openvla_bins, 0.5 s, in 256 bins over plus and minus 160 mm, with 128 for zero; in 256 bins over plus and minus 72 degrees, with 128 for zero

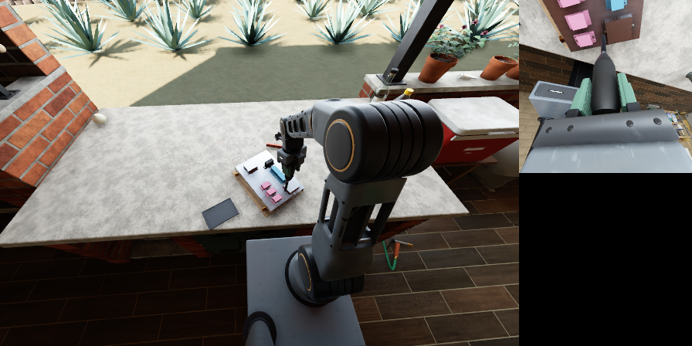R 123 -14 674, 10 70 71, 82 -47 34, 37. Base. Head -4 54. Camera 764, 0 -59 -81

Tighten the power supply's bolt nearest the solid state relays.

130 128 132 128 128 128 0 128 128 128 128 128
